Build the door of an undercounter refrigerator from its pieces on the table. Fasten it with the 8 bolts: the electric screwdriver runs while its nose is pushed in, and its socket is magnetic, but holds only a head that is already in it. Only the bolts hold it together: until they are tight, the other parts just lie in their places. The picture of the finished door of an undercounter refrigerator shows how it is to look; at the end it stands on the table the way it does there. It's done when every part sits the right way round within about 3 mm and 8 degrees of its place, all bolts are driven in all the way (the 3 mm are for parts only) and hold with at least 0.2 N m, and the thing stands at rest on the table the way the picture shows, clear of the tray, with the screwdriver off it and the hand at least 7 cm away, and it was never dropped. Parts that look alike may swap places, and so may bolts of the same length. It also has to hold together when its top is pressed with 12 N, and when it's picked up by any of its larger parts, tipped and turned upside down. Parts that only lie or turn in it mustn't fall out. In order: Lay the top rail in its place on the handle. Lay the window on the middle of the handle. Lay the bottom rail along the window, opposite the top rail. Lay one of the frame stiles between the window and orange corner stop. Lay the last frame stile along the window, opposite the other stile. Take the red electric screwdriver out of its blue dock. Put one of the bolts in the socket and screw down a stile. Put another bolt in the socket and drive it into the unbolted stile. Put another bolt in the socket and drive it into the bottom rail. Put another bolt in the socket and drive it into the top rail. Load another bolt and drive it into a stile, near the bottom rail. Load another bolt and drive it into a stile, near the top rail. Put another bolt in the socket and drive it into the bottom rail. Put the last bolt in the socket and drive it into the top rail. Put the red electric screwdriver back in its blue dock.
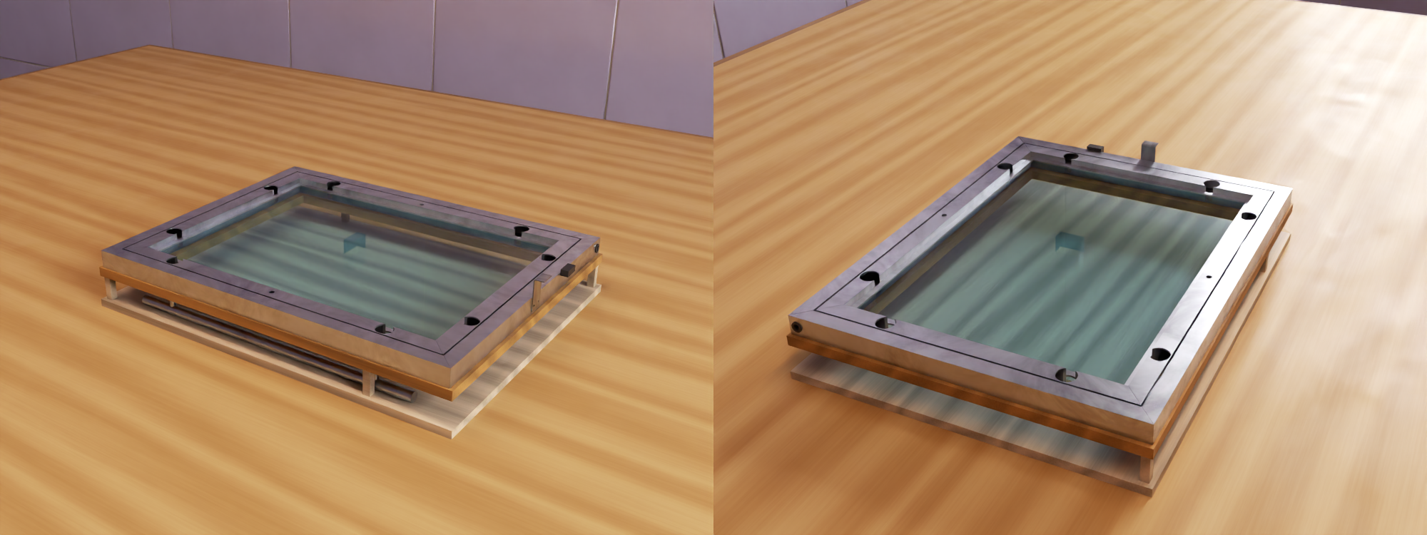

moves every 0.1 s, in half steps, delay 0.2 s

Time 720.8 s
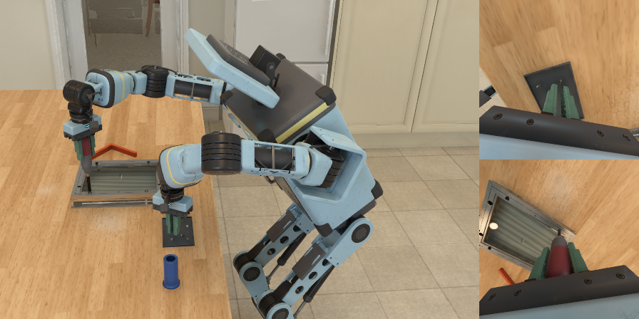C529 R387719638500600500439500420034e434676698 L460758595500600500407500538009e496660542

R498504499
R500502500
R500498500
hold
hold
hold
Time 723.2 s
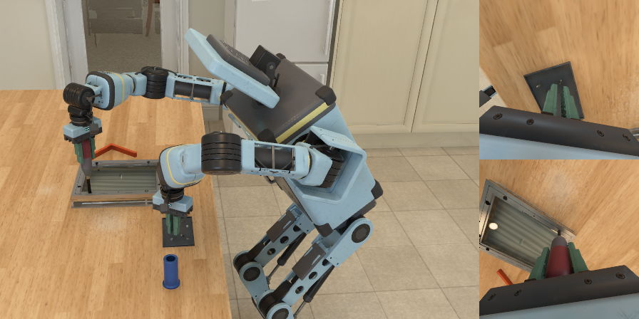C529 R387721638500600500439500420034e434677698 L460758595500600500407500538009e496660542

R500506500
R498504499
hold
R500498500
hold
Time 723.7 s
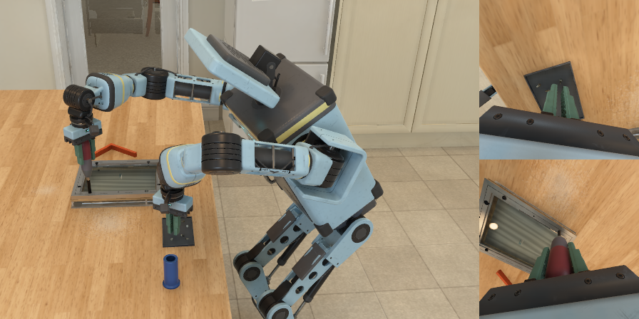C529 R387722638501600500439500421034e434677698 L460758595500600500407500538009e496660542

hold
hold
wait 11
R498500499
R498504499 L500504500500498500500
R500508500 L500510500
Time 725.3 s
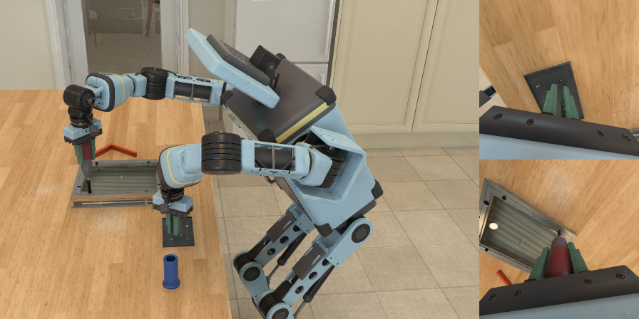C529 R387722638501600500439500420034e434677698 L460758595500600500407500538009e496660542

R500512500 L498516499500498500500
R500512500 L498518499
R500512500 L499516502
R500512500 L499514502
R500512500 L500510500
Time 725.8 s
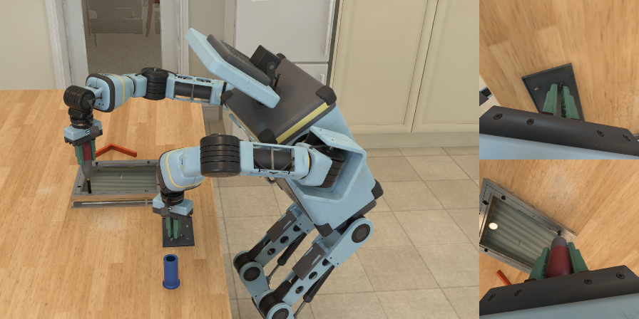C529 R387723638500600500439500421034e434678698 L460762595500600500407500536009e496662543

L498506499
R498512499
L498504499500498500497
hold
L500504500500500500500
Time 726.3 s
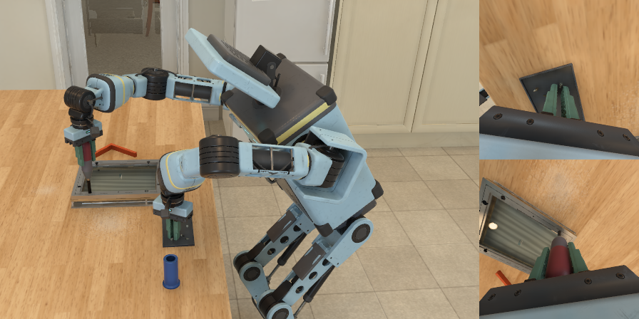C529 R388723638500600500439500421034e434678698 L460763595500600500407500536009e495663543

L500504500500500500497
hold
hold
hold
R498512499
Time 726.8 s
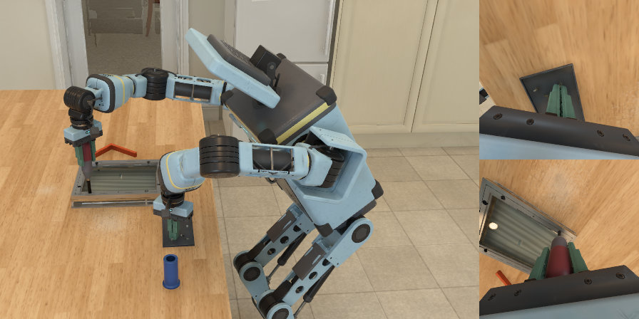C529 R387723638500600500439500421034e434678698 L460763595500600500407500535001e495663543

L497504500500500500504
hold
R498512499
hold
hold
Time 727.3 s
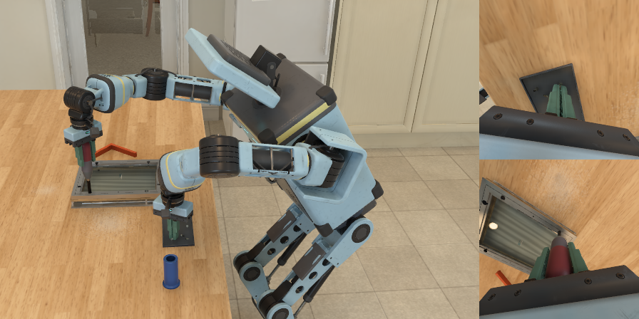C529 R387724638500600500439500421034e434678698 L460763595500600500407500536002e495663543

hold
hold
hold
hold
hold
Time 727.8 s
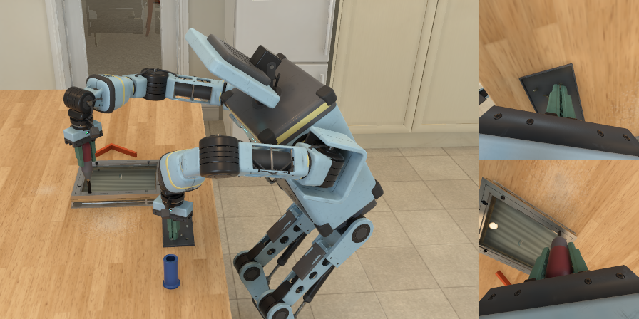C529 R387724638500600501439501421034e434678698 L460763595500600500407500536002e495663543

hold
hold
hold
hold
hold
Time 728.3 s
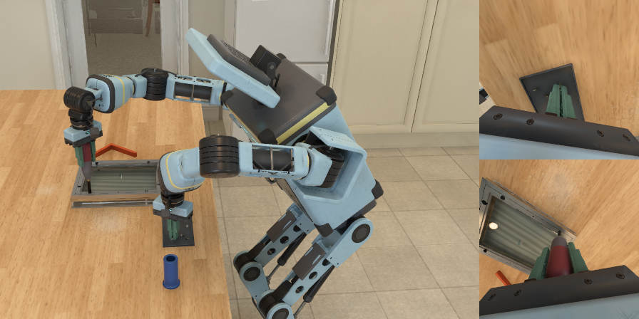C529 R387724638500600501439501421034e434678698 L460763595500600500407500536002e495663543

hold
hold
hold
hold
hold
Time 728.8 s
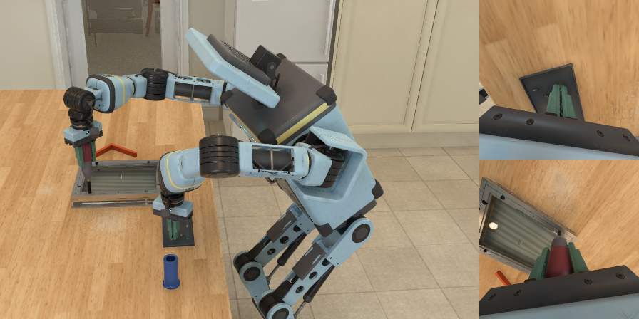C529 R387724638500600501439501420034e434678698 L460763595500600500407500536002e495663543

hold
hold
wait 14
R498506499 L500500500
R498502499 L500496500
R498494499 L499486502500502500500
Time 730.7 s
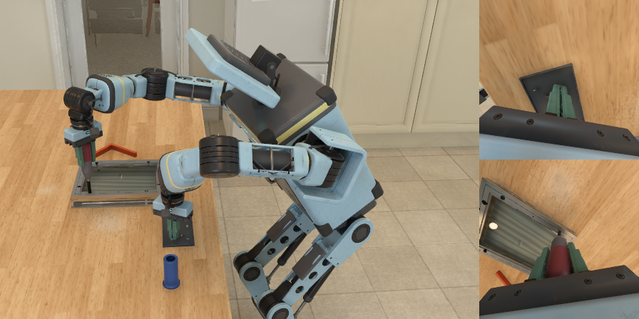C529 R387724638500600501439501421034e434678698 L460763595500600500407500536002e495663543

R500484500 L497474500
R503470500 L495466504503510502500
R507452498 L491462508508520503500
R521446496496500499500 L487462513512534507500
R534446496492500497500 L478464518516546512500
